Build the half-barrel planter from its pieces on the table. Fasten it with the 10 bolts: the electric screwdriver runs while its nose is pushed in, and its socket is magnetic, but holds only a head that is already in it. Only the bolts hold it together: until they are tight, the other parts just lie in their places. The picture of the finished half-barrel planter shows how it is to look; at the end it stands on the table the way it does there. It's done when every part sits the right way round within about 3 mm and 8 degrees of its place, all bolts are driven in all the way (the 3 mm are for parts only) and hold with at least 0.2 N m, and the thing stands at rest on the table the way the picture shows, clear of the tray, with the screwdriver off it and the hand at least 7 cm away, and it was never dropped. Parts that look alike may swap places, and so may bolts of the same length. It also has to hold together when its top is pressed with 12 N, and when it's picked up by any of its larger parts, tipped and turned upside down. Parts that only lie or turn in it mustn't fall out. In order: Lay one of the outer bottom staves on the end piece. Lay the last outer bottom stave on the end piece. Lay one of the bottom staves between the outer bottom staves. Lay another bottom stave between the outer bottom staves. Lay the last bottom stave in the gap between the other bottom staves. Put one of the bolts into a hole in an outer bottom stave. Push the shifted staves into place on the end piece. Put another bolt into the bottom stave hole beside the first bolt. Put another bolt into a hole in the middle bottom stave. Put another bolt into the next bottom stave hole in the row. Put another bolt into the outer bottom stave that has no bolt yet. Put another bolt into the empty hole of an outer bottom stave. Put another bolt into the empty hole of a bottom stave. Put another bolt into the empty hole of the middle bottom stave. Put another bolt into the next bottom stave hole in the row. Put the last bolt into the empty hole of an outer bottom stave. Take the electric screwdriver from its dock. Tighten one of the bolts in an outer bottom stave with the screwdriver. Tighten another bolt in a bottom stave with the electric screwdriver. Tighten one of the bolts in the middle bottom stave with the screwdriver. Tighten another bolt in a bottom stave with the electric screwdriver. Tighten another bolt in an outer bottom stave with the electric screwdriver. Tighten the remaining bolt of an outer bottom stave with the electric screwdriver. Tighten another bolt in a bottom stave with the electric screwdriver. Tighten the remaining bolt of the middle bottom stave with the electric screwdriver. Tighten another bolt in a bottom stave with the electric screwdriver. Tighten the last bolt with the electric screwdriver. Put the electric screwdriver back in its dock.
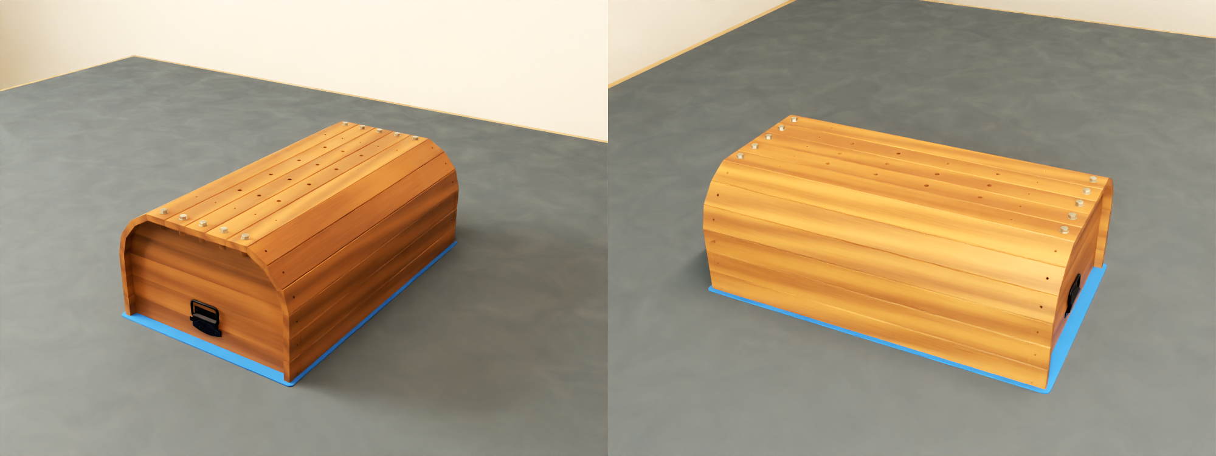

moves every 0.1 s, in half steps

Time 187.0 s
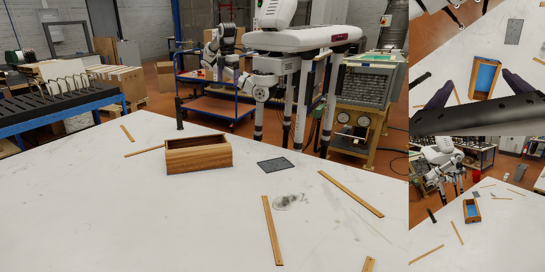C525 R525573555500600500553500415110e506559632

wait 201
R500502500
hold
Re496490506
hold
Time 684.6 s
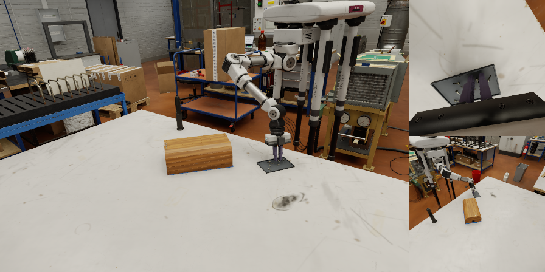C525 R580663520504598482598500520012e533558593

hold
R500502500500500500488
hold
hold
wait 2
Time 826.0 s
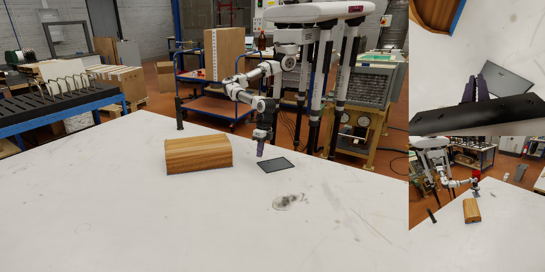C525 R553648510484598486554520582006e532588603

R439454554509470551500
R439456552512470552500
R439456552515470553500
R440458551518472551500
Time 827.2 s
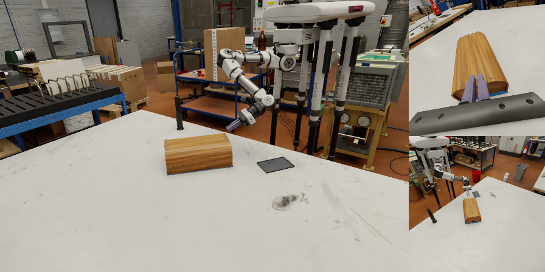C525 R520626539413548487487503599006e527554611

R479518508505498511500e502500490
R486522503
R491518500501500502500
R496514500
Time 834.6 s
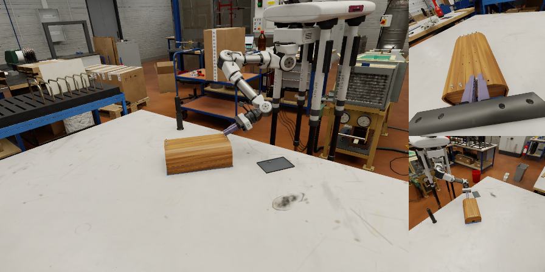C525 R517632540412545486485500599006e527556610

hold
hold
hold
hold
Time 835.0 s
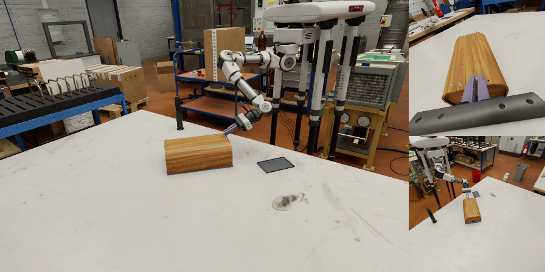C525 R517632540412545486485500599006e527556610

hold
hold
hold
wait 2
R498500501
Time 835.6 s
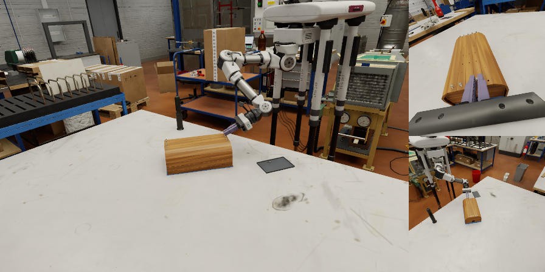C525 R517632540412545486485500599006e527556610

R499496503
hold
R500496500
R502496499501502502500
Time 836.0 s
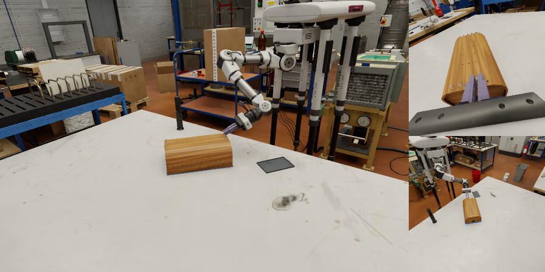C525 R517631540412545487485500599006e527556610

R502498499500500504500
R502500499499500503500
hold
hold
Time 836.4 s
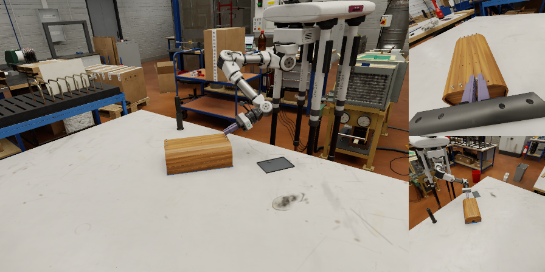C525 R517631540411544487485500599006e527556610

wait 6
R500504500
R500506500
R500508500
R500506500
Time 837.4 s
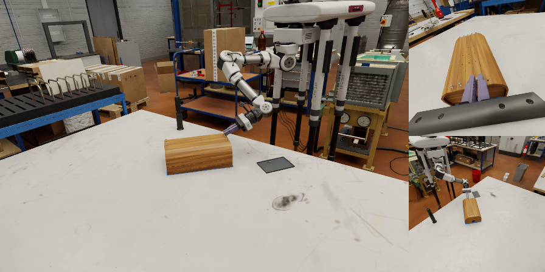C525 R517632540411544487485500599006e527557609

hold
R502502499
hold
hold
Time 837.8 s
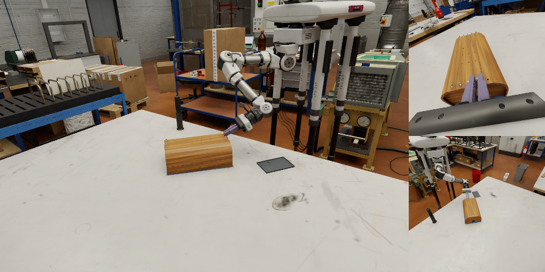C525 R517633540411544487485500599006e527557609

hold
hold
hold
hold
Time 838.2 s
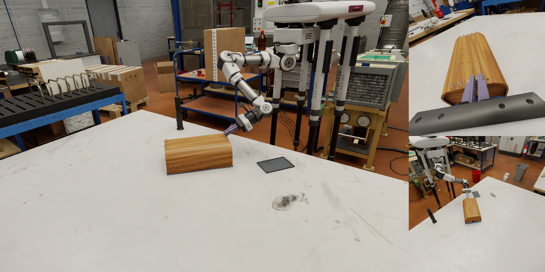C525 R517633540411544487485500599006e527557609

hold
hold
hold
hold
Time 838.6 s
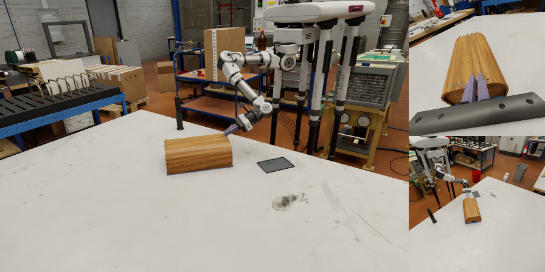C525 R517633540411544487485500599006e527557609

hold
hold
hold
hold
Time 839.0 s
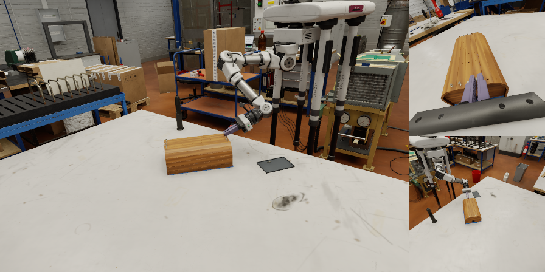C525 R517633540411544487485500599006e527557609

hold
hold
hold
hold
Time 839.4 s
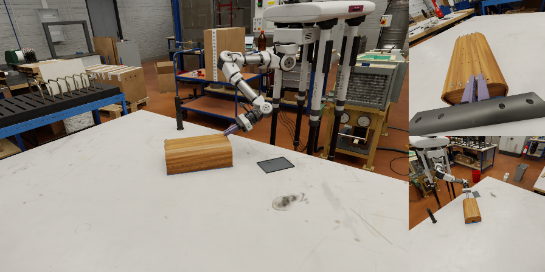C525 R517633540411544487485500599006e527557609

hold
hold
hold
hold
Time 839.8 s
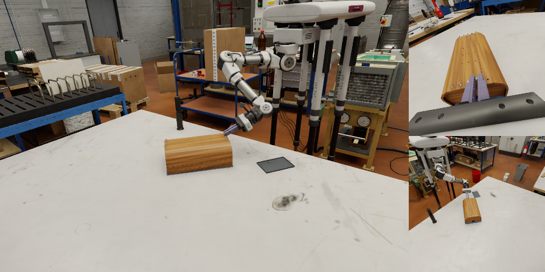C525 R517633540411544487485500599006e527557609

hold
hold
hold
hold
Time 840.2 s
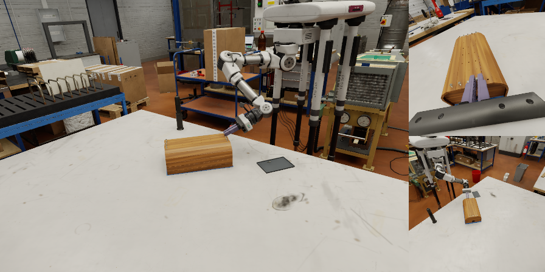C525 R517633540411544487485500599006e527557609

hold
hold
hold
hold
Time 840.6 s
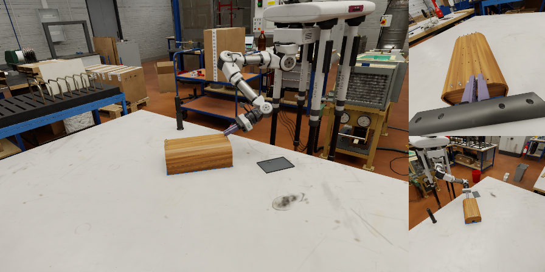C525 R517633540411544487485500599006e527557609

hold
hold
hold
hold
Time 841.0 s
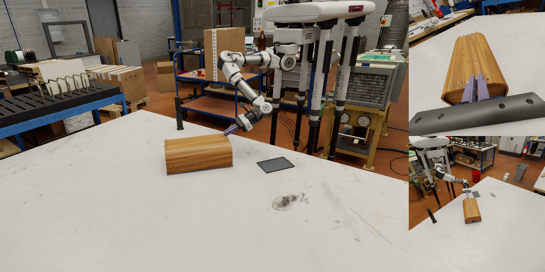C525 R517633540411544487485500599006e527557609

hold
hold
hold
hold
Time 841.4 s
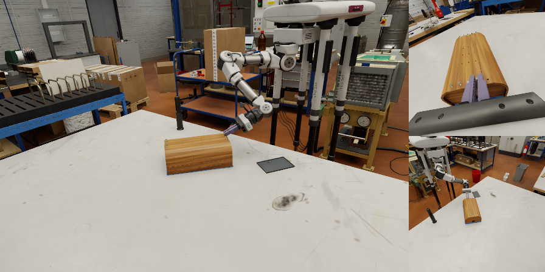C525 R517633540411544487485500599006e527557609

R500500500500500500514
R500500500500500500506
hold
hold
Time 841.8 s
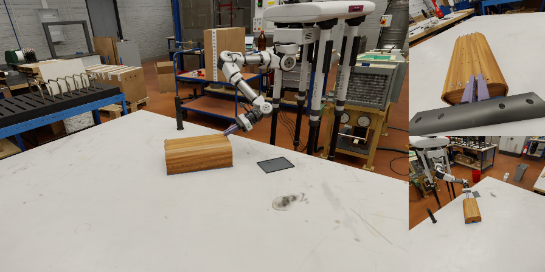C525 R517633540411544487485500599010e527557609

hold
hold
R500498500
R504486500
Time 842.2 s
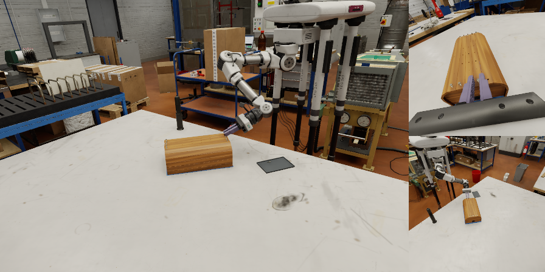C525 R517632540411544487485500599012e527557609

R509476500504498500500
R513480498511494499500
R513490496519490498504
R517498489530484494500
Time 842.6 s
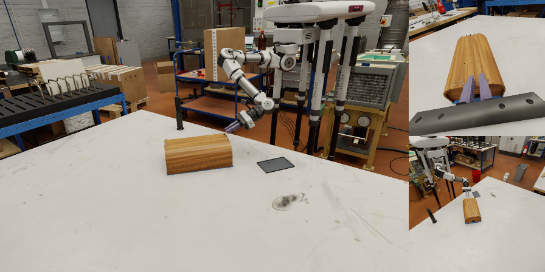C525 R520629539412546487480490598012e528553609

R523502487540478492500
R524506486547472492500
R526510485549468492497
R525514483551466491500e518466473
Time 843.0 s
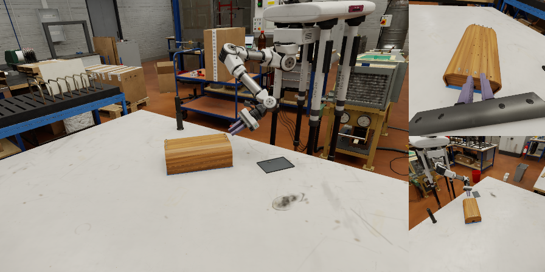C525 R525630536418555487460461583016e530547605

R527516482550466489500
R528516484548464490507
R528516484547462491500e502504495
R528516484547460491500
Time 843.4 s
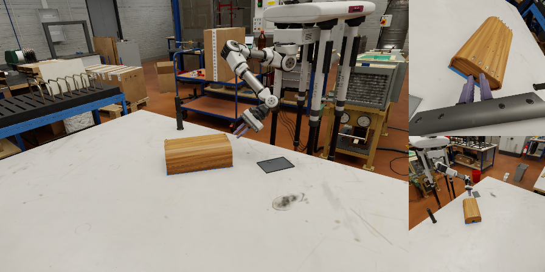C525 R530634532425565487439440552013e533543601

R528518484546460489500
R530514483544458490500e506494486
R531518485542458491500e496516495
R528520484539456490500
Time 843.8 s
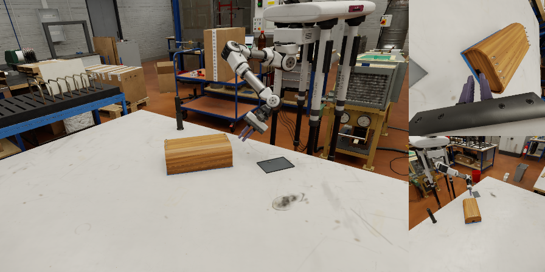C525 R537637529434574488425435512013e533544599

R526522485539454490500
R528518484539452490500
R530518483538452491500
R528518484537452489500
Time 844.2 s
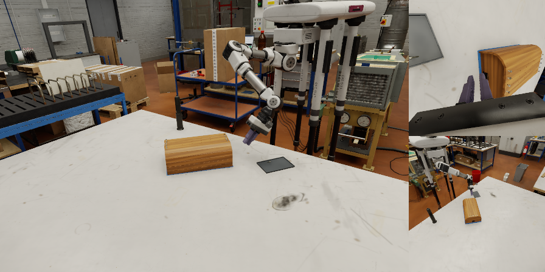C525 R542642525443582489424443468013e535543595

R528520484535450490500
R530520483532450489500
R531520485532448489500
R530520483530448488500
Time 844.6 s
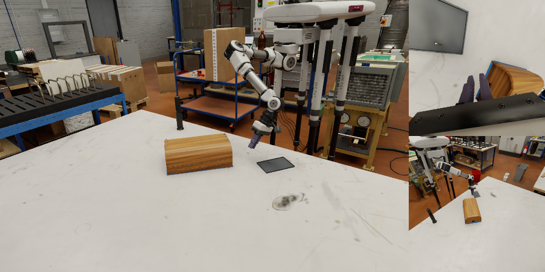C525 R549646522454588491439461431013e537543592

R528522484528446489500
R528524484528446489500
R528524484527446487500
R530524483524444486500
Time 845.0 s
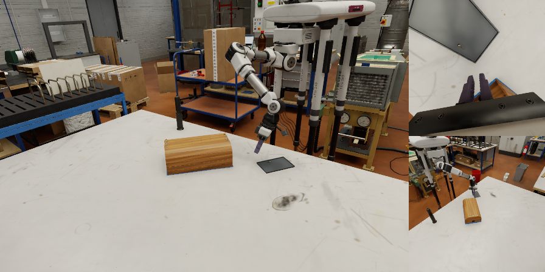C525 R555651519465593493468481407013e538545589

R529524486523444487500
R529524486519446489500
R527524487517450489500
R523524489514456489500
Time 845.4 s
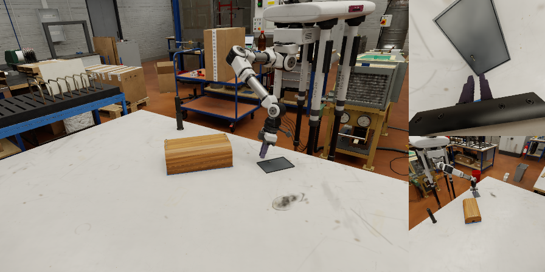C525 R561656516475597495503495400013e539549586

R518522491511464490500
R513516494505472493500
R512512497505480496500
R505508497504488498500
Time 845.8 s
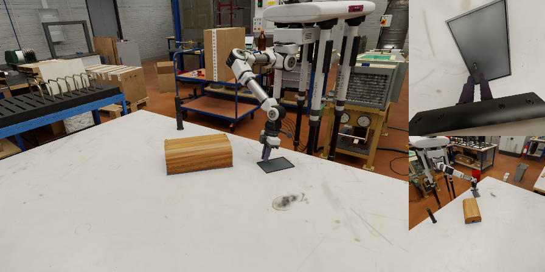C525 R563659515481598495522500402013e539552585

R503506496502494499500
hold
R502502499500498500500
hold
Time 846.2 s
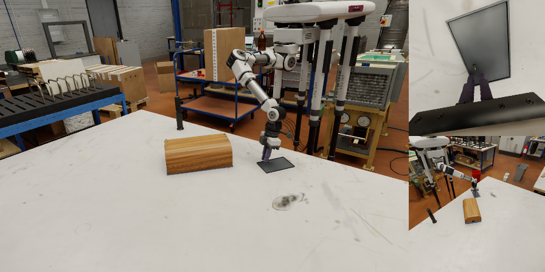C525 R564660515481598495524500403013e539553585

hold
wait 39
R505500502500502500497
R517502503502504499500
R527504505502506499507
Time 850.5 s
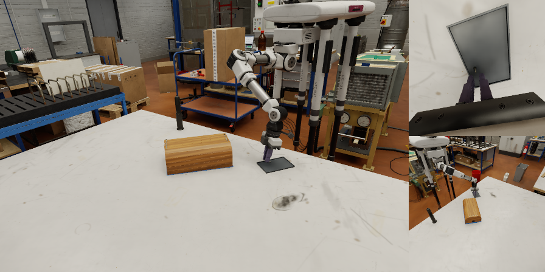C525 R566660515481598496522500402013e539553584

R529504504500508500500
R524504504500508500500
R517502503499506498500
R512502501
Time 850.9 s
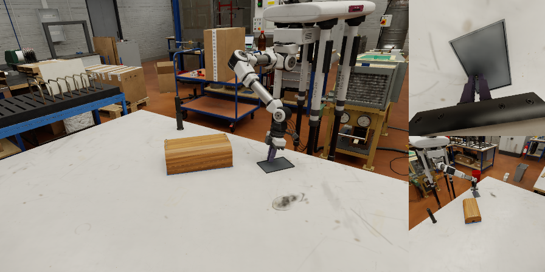C525 R570661516481598497517500402010e540553582

R504502500
R503504501
hold
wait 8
R500502500
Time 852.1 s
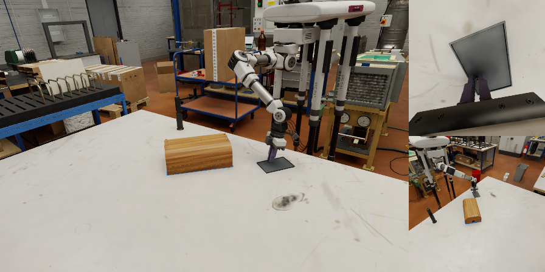C525 R571661516482598497517500402010e540554582

R500504500
R500506500
hold
R500504500
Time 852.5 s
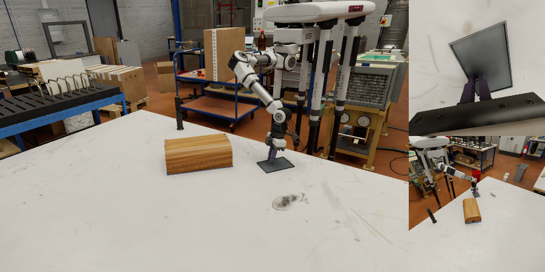C525 R571662516482598497517500402010e540554582

R500504500
R500504500
hold
R500502500
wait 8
R500500500500500500490
hold
